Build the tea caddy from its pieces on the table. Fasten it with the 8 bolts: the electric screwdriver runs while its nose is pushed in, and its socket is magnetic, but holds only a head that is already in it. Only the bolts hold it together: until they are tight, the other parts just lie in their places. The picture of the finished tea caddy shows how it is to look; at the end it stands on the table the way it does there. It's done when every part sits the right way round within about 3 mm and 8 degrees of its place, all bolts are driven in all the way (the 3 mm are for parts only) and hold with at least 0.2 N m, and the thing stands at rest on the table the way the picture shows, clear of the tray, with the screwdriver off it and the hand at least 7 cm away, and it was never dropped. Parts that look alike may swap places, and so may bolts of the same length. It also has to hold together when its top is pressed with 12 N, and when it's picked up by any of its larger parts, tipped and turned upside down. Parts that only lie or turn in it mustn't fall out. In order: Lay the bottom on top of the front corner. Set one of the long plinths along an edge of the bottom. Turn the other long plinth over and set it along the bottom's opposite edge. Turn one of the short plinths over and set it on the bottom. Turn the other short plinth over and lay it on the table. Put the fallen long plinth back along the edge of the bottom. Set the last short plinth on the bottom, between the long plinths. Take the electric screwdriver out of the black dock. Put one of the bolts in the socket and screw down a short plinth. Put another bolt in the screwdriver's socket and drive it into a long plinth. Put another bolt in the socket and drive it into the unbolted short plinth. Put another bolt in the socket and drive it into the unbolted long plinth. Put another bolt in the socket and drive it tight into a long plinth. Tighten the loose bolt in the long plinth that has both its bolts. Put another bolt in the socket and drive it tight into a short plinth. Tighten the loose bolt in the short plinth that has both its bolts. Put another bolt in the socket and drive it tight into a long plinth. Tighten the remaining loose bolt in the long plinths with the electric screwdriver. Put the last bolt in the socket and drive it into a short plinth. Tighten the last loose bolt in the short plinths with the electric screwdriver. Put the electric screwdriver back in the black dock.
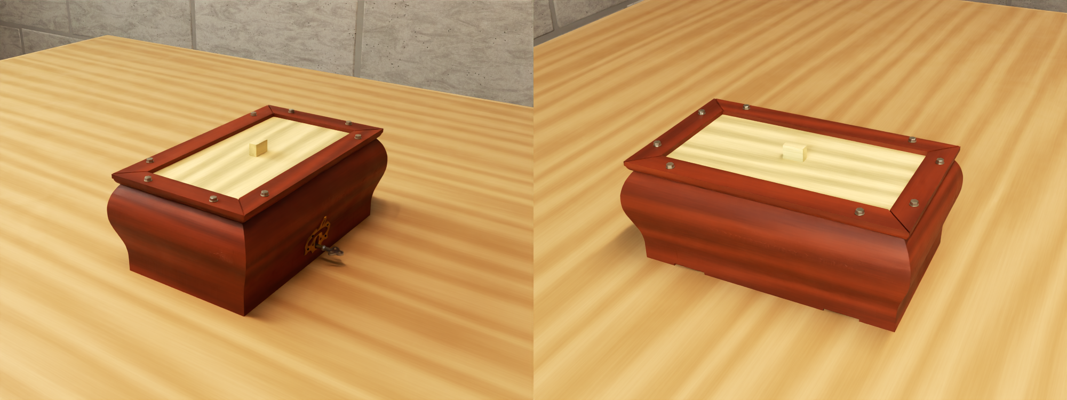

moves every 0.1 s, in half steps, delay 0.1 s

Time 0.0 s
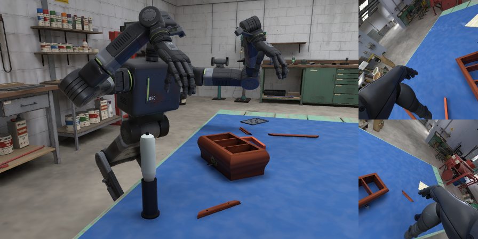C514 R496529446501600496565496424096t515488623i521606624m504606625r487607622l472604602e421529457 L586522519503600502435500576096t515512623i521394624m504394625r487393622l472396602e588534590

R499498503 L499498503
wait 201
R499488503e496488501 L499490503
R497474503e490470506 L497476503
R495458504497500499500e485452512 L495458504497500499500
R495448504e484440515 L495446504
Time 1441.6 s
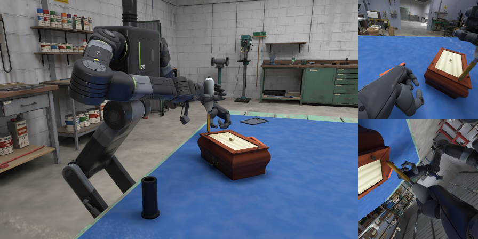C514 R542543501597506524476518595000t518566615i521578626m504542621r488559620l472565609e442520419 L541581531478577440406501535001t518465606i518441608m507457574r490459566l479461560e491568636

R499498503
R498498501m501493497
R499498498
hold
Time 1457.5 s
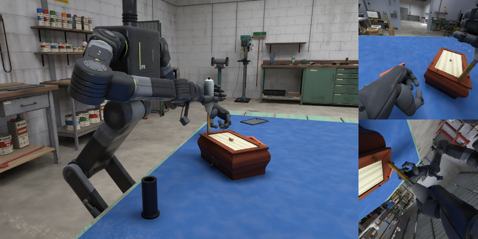C514 R542542501597505524476518595000t519567615i521578626m505543622r488559620l472565609e443519419 L541581531478577440406501535001t518465606i518441608m507457574r490459566l479461560e491568636

R499480498
R500484500
R500490500
hold
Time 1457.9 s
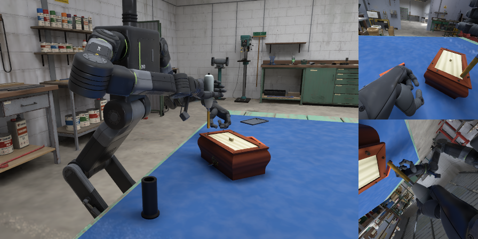C514 R541539501597506524476518595000t518566615i521578626m505542621r488559620l472565609e443516418 L541581531478577440406501535001t518465606i518441608m507457574r490459566l479461560e491568636

R500498500
hold
Rl501499500
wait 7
Rl499500500
hold
hold
Rm501493497
hold
hold
Rm501493496l501500500
hold
hold
Rt500519488
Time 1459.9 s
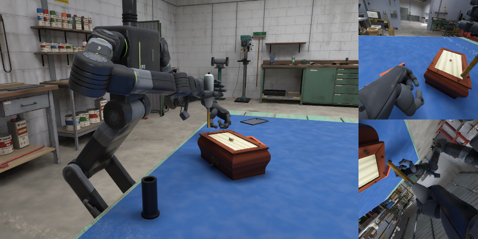C514 R541539501597506524476518595000t517565616i521578626m504542622r488559620l472565609e443516418 L541581531478577440406501535001t518465606i518441608m507457574r490459566l479461560e491568636

hold
hold
Rt502521486m501494497
hold
hold
hold
Rl499500500
hold
hold
Rl500499500
hold
hold
hold
Rl501500500
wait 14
Rl499500500
hold
Rl500499500
hold
hold
hold
hold
hold
hold
hold
R503496503m501494498
R508494505499502503500
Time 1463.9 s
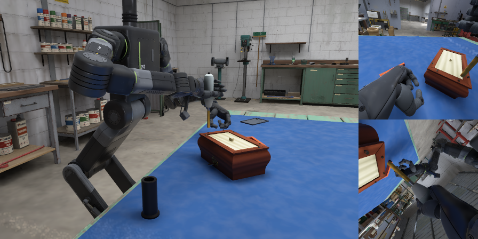C514 R542539501597505524476518595000t518565616i521578626m504543622r488559620l471564609e444516418 L541581531478577440406501535001t518465606i518441608m507457574r490459566l479461560e491568636

R523494508m501494497
R536494516497502503500
R549498522t502520486
R557500525
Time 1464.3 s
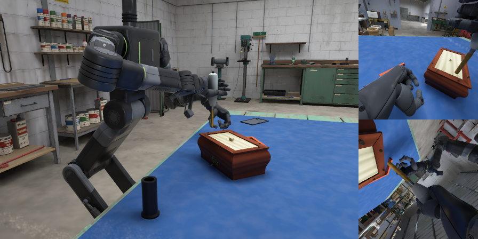C514 R548538504597507522477519595000t518566616i521578626m504543622r488559620l471564609e453511419 L541581531478577440406501535001t518465606i518441608m507457574r490459566l479461560e491568636

R552506523
R539508517m501492496
R521508511
R508506505t502518488m501493496 L498498501
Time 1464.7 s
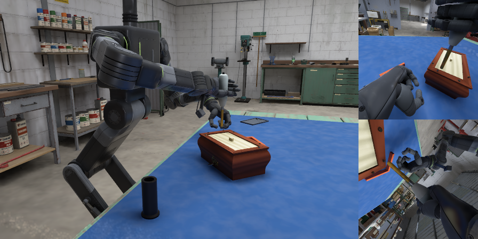C514 R557540508597507522477519595000t518567615i521578626m504543622r488559620l471564609e462512422 L541581531478577440406501535001t518465606i518441608m507457574r490459566l479461560e491568636

R501504502
Rl501500500
hold
Rt501519487
hold
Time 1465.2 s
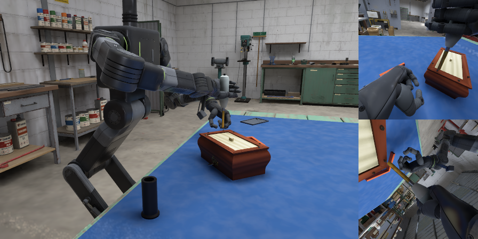C514 R557541508597507522477519595000t518567615i521578626m504542622r488559620l472564609e462513423 L541581531478577440406501535001t518465606i518441608m507457574r490459566l479461560e491568636

hold
hold
hold
hold
hold
hold
hold
hold
hold
Rl499500500
hold
Rl500499500
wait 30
R500498500
R503500501
R503504501
R502506499
R500506500
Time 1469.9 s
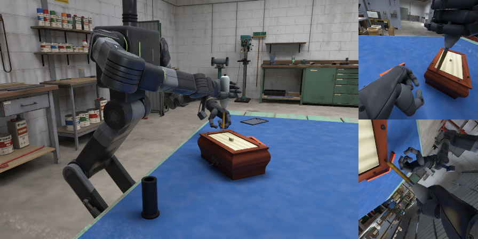C514 R558542508597507522477519595000t518567615i521578626m504542622r488559620l472564609e463515423 L541581531478577440406501535001t518465606i518441608m507457574r490459566l479461560e491568636

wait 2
R500498500
hold
R499500503
hold
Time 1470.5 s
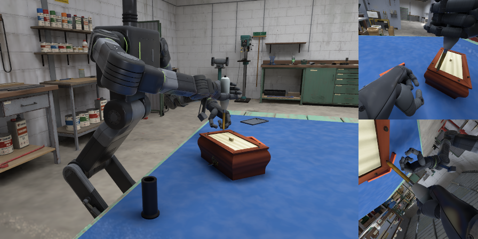C514 R558543508597507522477519595000t518567615i521578626m504542622r488559620l472564609e463515423 L541581531478577440406501535001t518465606i518441608m507457574r490459566l479461560e491568636

R496500501
hold
R497498499
R497500499
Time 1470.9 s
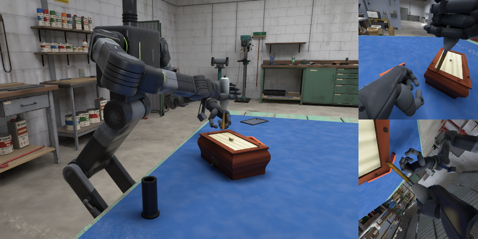C514 R558543508597507522477519595000t518567615i521578626m504542622r488559620l472564609e462516423 L541581531478577440406501535001t518465606i518441608m507457574r490459566l479461560e491568636

R499500496
R501500497
hold
R503498501
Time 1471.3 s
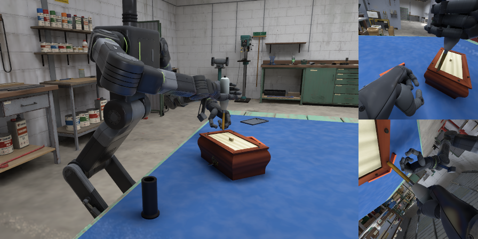C514 R558543508597507522477519595000t518567615i521578626m504542622r488559620l472564609e462516423 L541581531478577440406501535001t518465606i518441608m507457574r490459566l479461560e491568636

R503498501
R501498504
hold
R499496503
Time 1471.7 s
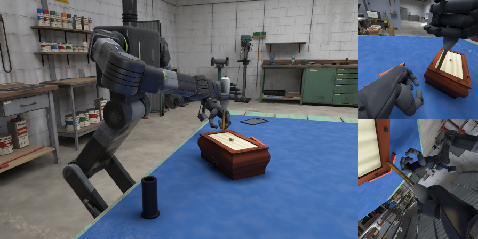C514 R558543508597507522477519595000t518567615i521578626m504542622r488559620l472564609e463515423 L541581531478577440406501535001t518465606i518441608m507457574r490459566l479461560e491568636

R497496499
hold
hold
hold
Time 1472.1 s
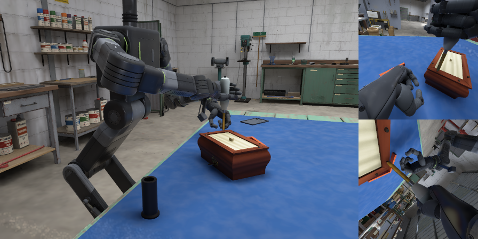C514 R558543508597507522477519595000t518567615i521578626m504542622r488559620l472564609e462516423 L541581531478577440406501535001t518465606i518441608m507457574r490459566l479461560e491568636

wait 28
R498500501
hold
R500502500
hold
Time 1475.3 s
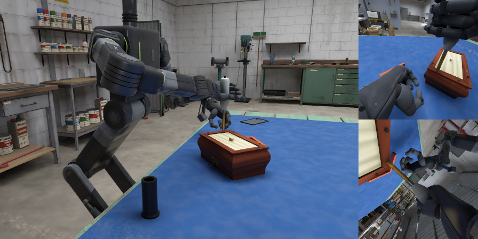C514 R558543508597507522477519595000t518567615i521578626m504542622r488559620l472564609e462516423 L541581531478577440406501535001t518465606i518441608m507457574r490459566l479461560e491568636

R502504499
R503506501
hold
hold
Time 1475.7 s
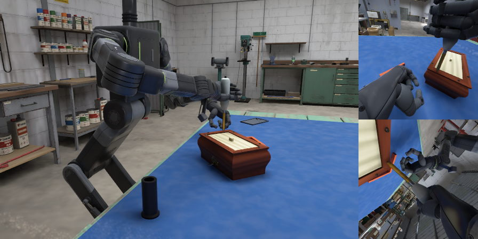C514 R558544508597508522476519595000t518567615i521578626m504542622r488559620l472564609e463516423 L541581531478577440406501535001t518465606i518441608m507457574r490459566l479461560e491568636

R500504500m501494497
R498504501
hold
hold
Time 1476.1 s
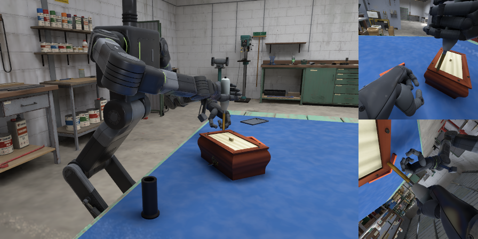C514 R558544508597508522476519595000t518567615i521578626m504542622r488559620l472564609e463516423 L541581531478577440406501535001t518465606i518441608m507457574r490459566l479461560e491568636

R498502501
R498504501
hold
R499504498
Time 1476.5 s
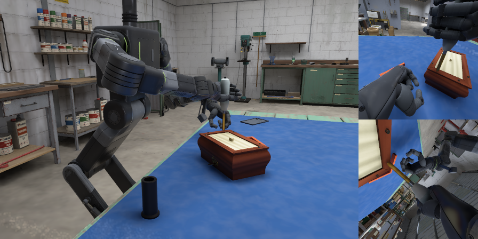C514 R558544509597508522476520595000t518567615i521578626m504542622r488559620l472564609e463516423 L541581531478577440406501535001t518465606i518441608m507457574r490459566l479461560e491568636

R501504497l501500500
hold
hold
R500504500
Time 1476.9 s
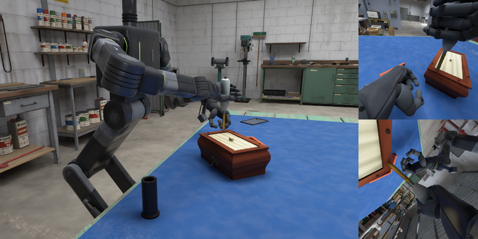C514 R558544508597508523476519595000t518567615i521578626m504542622r488559620l472565609e463517423 L541581531478577440406501535001t518465606i518441608m507457574r490459566l479461560e491568636

hold
hold
hold
R500504500
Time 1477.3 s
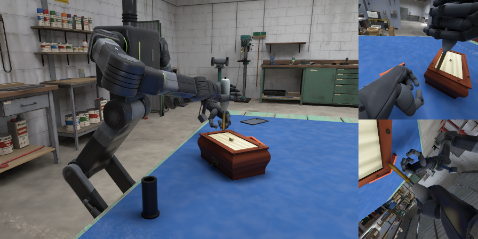C514 R558544508597508523476519595000t518567615i521578626m504542622r488559620l472565609e463517424 L541581531478577440406501535001t518465606i518441608m507457574r490459566l479461560e491568636

Rl499500500
hold
R499506498
hold
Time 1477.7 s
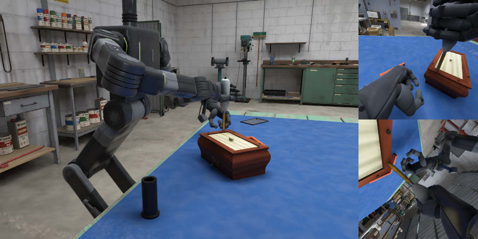C514 R558545508597508523476519595000t518567615i521578626m504542622r488559620l471565609e463517424 L541581531478577440406501535001t518465606i518441608m507457574r490459566l479461560e491568636

Rl501499500
R500504500
R498506501
hold
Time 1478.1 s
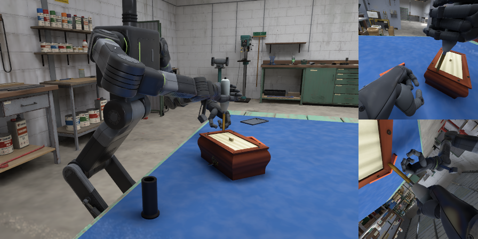C514 R558545508597508522476519595000t518567615i521578626m504542622r488559620l472565609e463517424 L541581531478577440406501535001t518465606i518441608m507457574r490459566l479461560e491568636

hold
Rt502519487
R500506500
hold
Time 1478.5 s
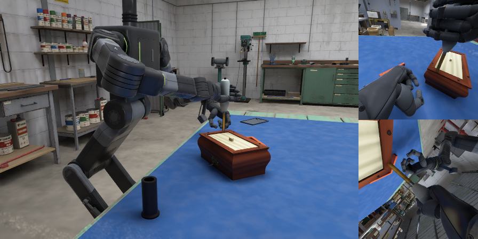C514 R558545508597508523476519595000t517567615i521578626m504542622r488559620l472565609e462517424 L541581531478577440406501535001t518465606i518441608m507457574r490459566l479461560e491568636

R502506499
hold
hold
R497504499
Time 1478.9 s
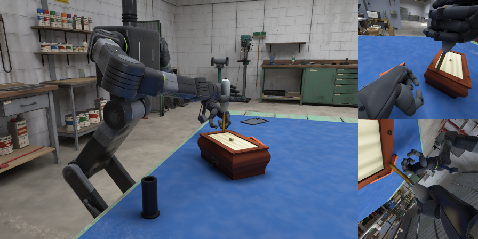C514 R558545508597508523476519595000t518567615i521578626m504542622r488559620l472565609e463517424 L541581531478577440406501535001t518465606i518441608m507457574r490459566l479461560e491568636

hold
hold
hold
hold
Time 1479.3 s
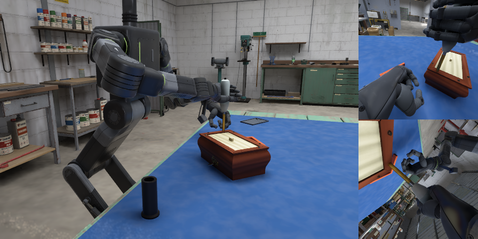C514 R558545508597508522476519595000t518567615i521578626m504542622r488559620l472565609e462517424 L541581531478577440406501535001t518465606i518441608m507457574r490459566l479461560e491568636

hold
hold
Rm501493497
Rt503519487
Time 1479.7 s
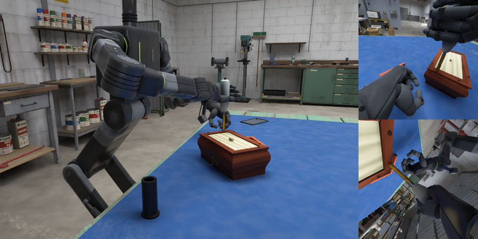C514 R558545508597508523476519595000t517567615i521578626m504543622r488559620l472565609e462518424 L541581531478577440406501535001t518465606i518441608m507457574r490459566l479461560e491568636

hold
Rm501493496
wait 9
Rt502519488
hold
hold
Rt502521486
Rt502522485
hold
hold
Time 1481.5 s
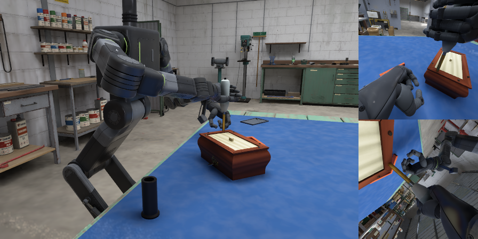C514 R558545508597508522476519595000t518565616i521578626m504543622r488559620l472565609e462517424 L541581531478577440406501535001t518465606i518441608m507457574r490459566l479461560e491568636

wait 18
Rt503520487
hold
hold
hold
Rt502521486
hold
hold
hold
hold
hold
hold
R500502500
R500498500
R498494501
R498492501m501494497
R498486501
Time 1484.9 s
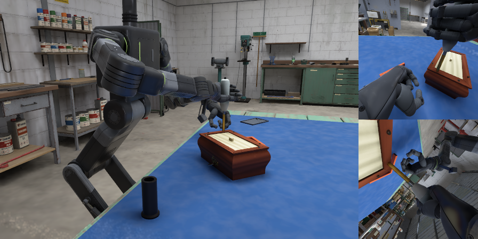C514 R558545508597508522476519595000t518565616i521578626m504543622r488559620l472565609e462516423 L541581531478577440406501535001t518465606i518441608m507457574r490459566l479461560e491568636

R496476500
R497470499m501493497
R500476500
R503482501
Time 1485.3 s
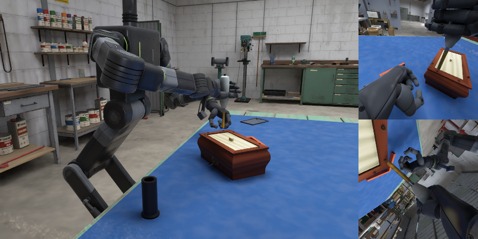C514 R558540508597507522477519595000t518565616i521578626m505543623r488559620l472564609e463513423 L541581531478577440406501535001t518465606i518441608m507457574r490459566l479461560e491568636

R501488502m501493496
hold
R500494500
Rm501492496
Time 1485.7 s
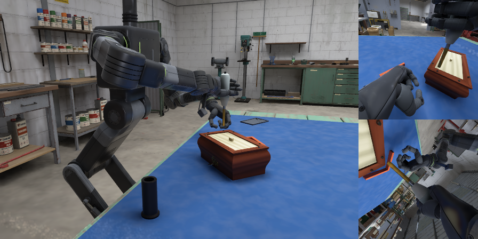C514 R558539508597507522477519595000t518565616i521578626m504543622r488559620l472564609e463511423 L541581531478577440406501535001t518465606i518441608m507457574r490459566l479461560e491568636

hold
Rm501493496
Rm500493497
hold
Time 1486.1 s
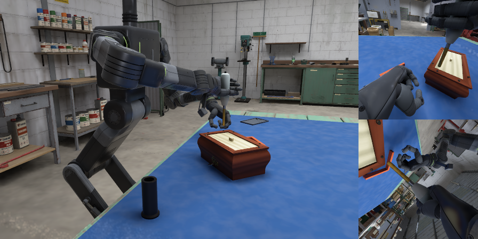C514 R558539508597507522477519595000t518565616i521578626m505543622r488559620l472564609e463511423 L541581531478577440406501535001t518465606i518441608m507457574r490459566l479461560e491568636

Rm500494497
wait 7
Rm500493496
hold
hold
Rm501492496
hold
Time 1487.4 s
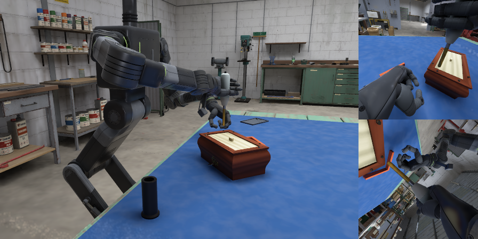C514 R558539508597507522477519595000t518565616i521578626m505543622r488559620l472564609e463511423 L541581531478577440406501535001t518465606i518441608m507457574r490459566l479461560e491568636

hold
hold
hold
hold
hold
hold
hold
hold
Rt501520486
hold
hold
Rt501518488
hold
hold
hold
hold
hold
hold
hold
hold
hold
hold
Rt502519487
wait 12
Rl499500500
hold
hold
hold
Rl501500500
Rt501518488
hold
hold
Rl500499500
hold
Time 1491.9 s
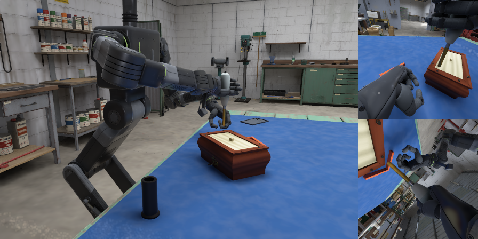C514 R558539508597507522477519595000t518566615i521578626m504542622r488559620l472565609e463511423 L541581531478577440406501535001t518465606i518441608m507457574r490459566l479461560e491568636

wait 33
Rl501500500
hold
hold
hold
hold
Rl499499500
hold
hold
Rl500501500
hold
Rl501500500
hold
hold
hold
hold
hold
hold
hold
Rl500499500
L501496504500508500500
L507492512502520499500
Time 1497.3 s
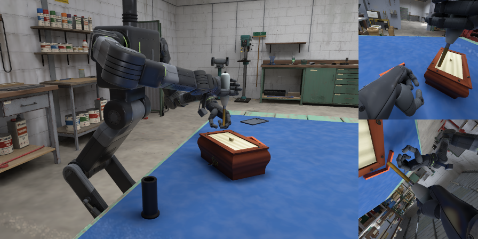C514 R558539508597507522477519595000t518566615i521578626m504542622r488559620l472565609e463511423 L541581531477577440407501537001t518465606i518441608m507457574r490459566l479461560e492567636

R500492500 L519484527504528499500
R500484500 L530474544505530496500
R501470504503500503500 L541466563507530495500
R508458510508500503500 L550462579507528495500
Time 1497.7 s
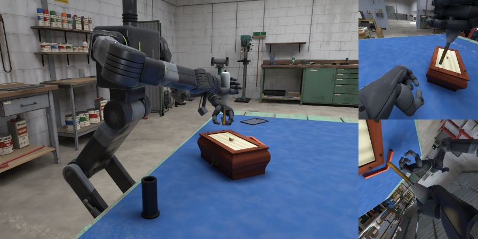C514 R558536508597507522477519595000t518566615i521578626m504542622r488559620l472564609e464509422 L546577539467580449417501555001t518465606i518441608m507457574r490459566l479461560e504556646

R520450518517498504500 L553458589509522495500
R533452526526496507500 L553456593508518493500
R543460535533496509500 L551456594510514492500
R552464540540496510500 L550458597510510492500
